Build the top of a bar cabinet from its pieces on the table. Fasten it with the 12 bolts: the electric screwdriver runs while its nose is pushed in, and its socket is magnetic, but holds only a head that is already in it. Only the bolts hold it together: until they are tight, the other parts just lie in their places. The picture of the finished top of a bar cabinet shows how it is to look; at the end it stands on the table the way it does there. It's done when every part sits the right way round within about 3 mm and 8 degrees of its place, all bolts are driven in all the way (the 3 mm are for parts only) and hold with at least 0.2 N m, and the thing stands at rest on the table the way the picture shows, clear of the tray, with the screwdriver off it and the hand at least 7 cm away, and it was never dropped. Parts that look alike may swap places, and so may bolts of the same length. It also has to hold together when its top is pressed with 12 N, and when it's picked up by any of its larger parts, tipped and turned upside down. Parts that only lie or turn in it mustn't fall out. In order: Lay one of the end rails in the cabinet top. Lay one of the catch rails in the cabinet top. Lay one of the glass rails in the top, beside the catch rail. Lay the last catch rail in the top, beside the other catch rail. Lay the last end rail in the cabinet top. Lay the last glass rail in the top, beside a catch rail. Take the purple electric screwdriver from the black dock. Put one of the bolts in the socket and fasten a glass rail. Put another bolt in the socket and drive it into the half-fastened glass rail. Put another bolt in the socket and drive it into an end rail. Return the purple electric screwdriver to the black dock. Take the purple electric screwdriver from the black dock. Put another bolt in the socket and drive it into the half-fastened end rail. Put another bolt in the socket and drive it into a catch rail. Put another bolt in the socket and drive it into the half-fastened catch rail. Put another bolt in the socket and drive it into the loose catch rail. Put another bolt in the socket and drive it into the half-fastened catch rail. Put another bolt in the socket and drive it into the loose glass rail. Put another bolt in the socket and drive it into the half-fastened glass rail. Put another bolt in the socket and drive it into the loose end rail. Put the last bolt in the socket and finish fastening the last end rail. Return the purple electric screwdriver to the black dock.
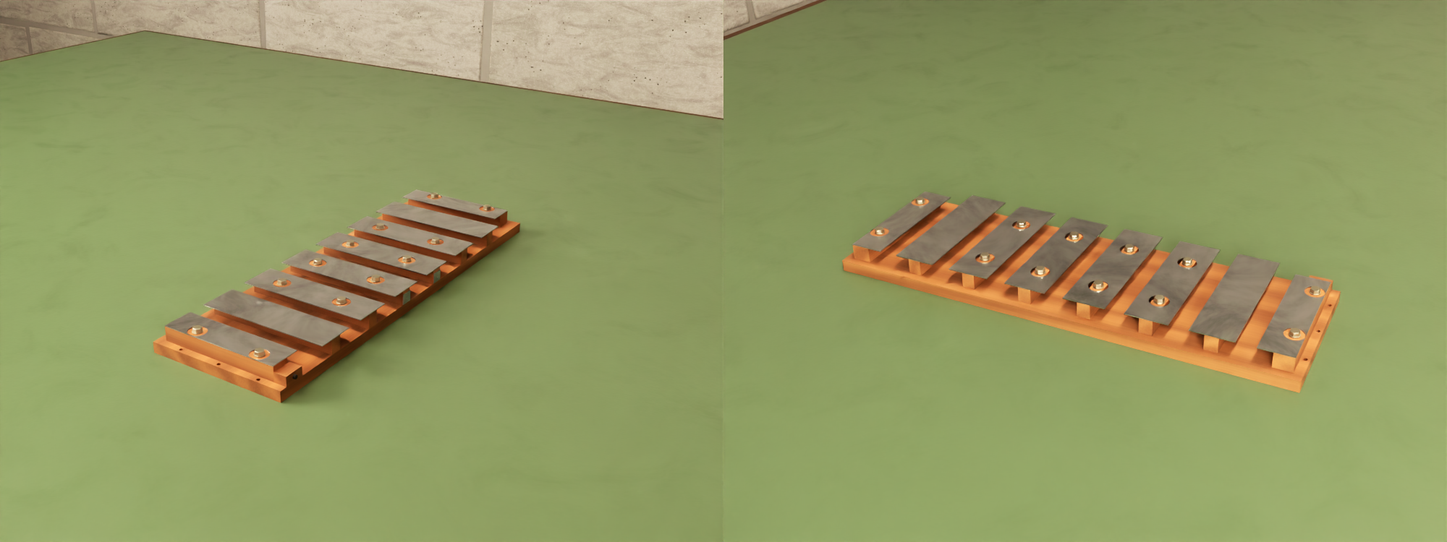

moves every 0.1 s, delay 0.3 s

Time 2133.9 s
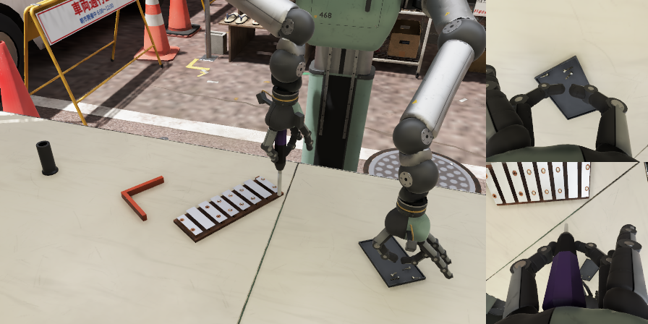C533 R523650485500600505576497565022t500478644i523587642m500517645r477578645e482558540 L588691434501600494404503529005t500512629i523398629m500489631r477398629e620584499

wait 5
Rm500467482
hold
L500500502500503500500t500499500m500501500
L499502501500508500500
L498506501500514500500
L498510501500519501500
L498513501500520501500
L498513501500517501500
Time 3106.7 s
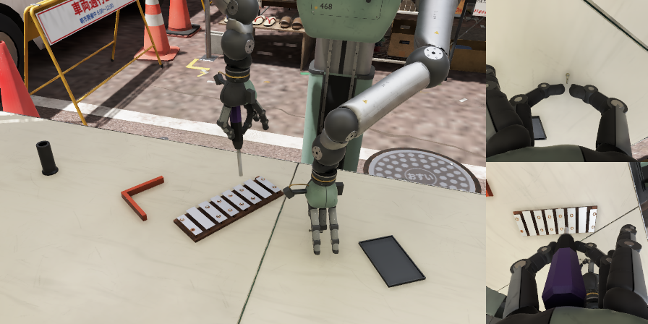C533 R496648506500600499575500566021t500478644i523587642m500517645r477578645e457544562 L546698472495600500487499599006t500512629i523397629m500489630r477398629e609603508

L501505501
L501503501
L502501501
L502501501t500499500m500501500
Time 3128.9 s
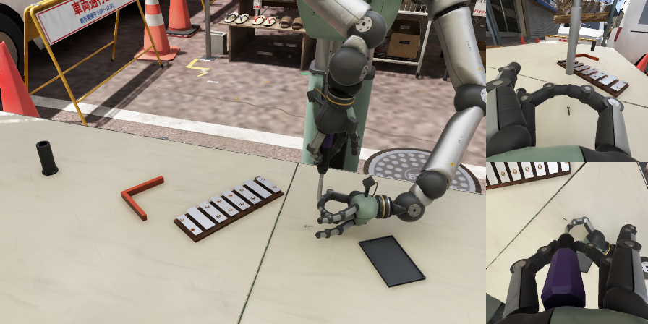C533 R548645474492599511581500559021t500478644i523587642m500517645r477578645e522550532 L547684474400499498498499600000t500507628i523423645m500496630r477422645e655636531

hold
hold
hold
hold
hold
hold
hold
hold
hold
hold
hold
hold
hold
hold
hold
hold
hold
hold
hold
hold
hold
Rm500467481
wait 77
Rm500467482
hold
hold
hold
hold
hold
hold
hold
hold
hold
hold
hold
hold
hold
hold
hold
hold
hold
hold
hold
hold
hold
hold
hold
hold
hold
hold
L500499501500500499500
R495499505 L500499502500500494500t500499499i500494498m500502498r500494498
R489499509500499500500 L499498502500500487500t500502500i500484491m500497500r500488494
R481499513499499499500 L498496503501500476500t500505501i500481489m500493501r500483490e520479487
R474499517498499499500 L498496504501500464500i500484490r500484489
R468499523498499498500e456488510 L498497505501500456500i500489491r500488491
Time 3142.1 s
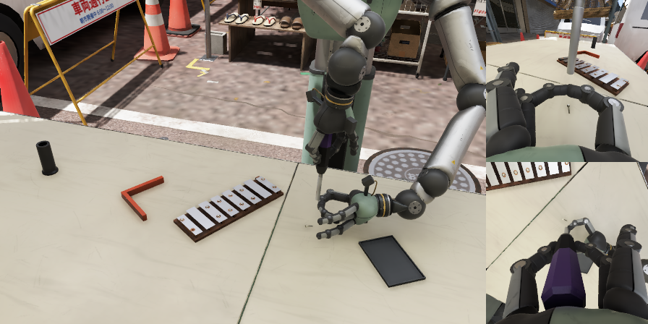C533 R546645476492599511580500560021t500478644i523587642m500517645r477578645e519549532 L547684474400509498498499600000t500508628i523416642m500496629r477417643e659634531

R465500527498498498500 L497498506501500451500r500492494
R463500527498498498500 L497499504501500449500m500499500r500495496
R464501526498499498500 L497500503500500449500i500498498
R464501525498499498500 L497502502500500453500r500499499e404458468
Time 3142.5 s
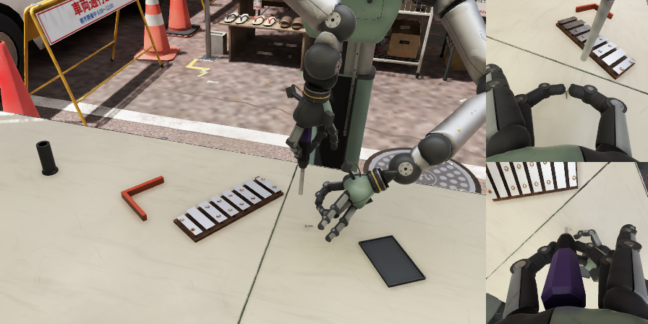C533 R534646483494599508579500561021t500478644i523587642m500517645r477578645e504545535 L546684475418558499497497600004t500512629i523401633m500490631r477401632e664624523

R465500525498498498500 L496504503500500460500i500498498
R463500525498498499500 L497505504500500470500e415469498
R460500525498498499500 L499505504500500481500i500497498
R463500524498498498500 L501503502499499490500
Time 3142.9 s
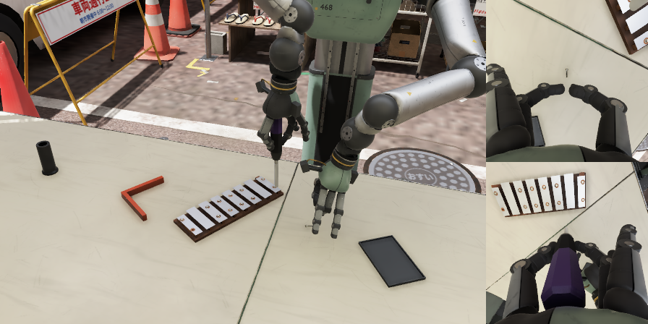C533 R516647494497600504577500563021t500478644i523587642m500517645r477578645e478542545 L546687476481598500495499600005t500512629i523403634m500489631r477398629e626604505

R469501521 Li500496497
R477500516499499500500e477509519 L501499501500500499500i500495496
R486499510499499500500
R493498506
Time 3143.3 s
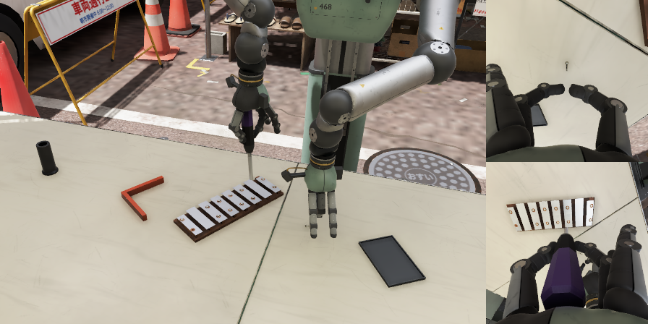C533 R499648504499600501576500565021t500479644i523587642m500517645r477578645e462542558 L546689477500600500494500600006t500512629i523401632m500489631r477398629e610599506

hold
hold
R502498501
hold
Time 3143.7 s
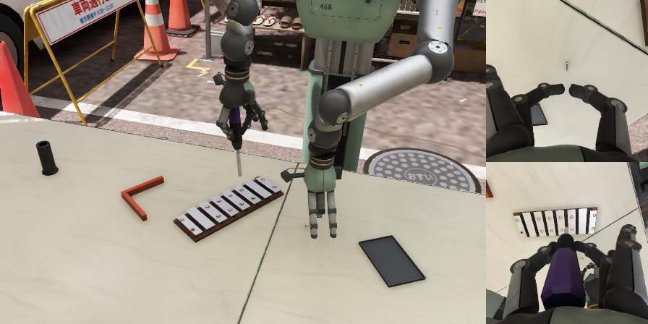C533 R495648507500600500575500566021t500479644i523587642m500517645r477578645e457544562 L546689477500600500494500600006t500512629i523398629m500489631r477398629e610599506

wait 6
R501498501499500500500
hold
hold
hold
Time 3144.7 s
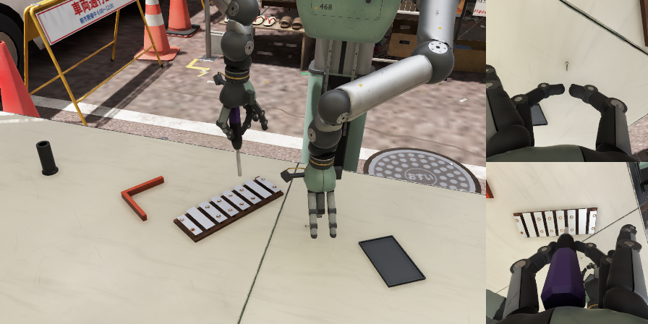C533 R495648507500600500575500566021t500479644i523587642m500517645r477578645e457544562 L546689477500600500494500600006t500512629i523397629m500489631r477398629e610599506

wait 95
Rt500524489
hold
hold
Rt500523490
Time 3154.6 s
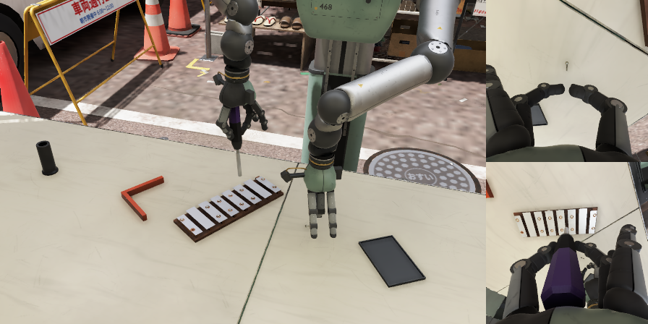C533 R495648507500600500575500566021t500479644i523587642m500517645r477578645e457544562 L546689477500600500494500600006t500512629i523397629m500489631r477398629e610599506

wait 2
L501502501500500501500
L501506501500499501500
L499511501500498502500
L497517500499497504500
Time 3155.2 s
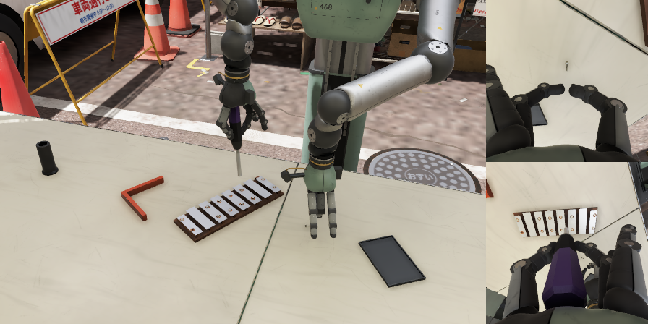C533 R495648507500600500575500566021t500479644i523587642m500517645r477578645e457544562 L546689477500600500494500600006t500512629i523397629m500489631r477398629e610599506

L497520500499496504500e497508504
L497520500500496503500
L497515500
L500510501
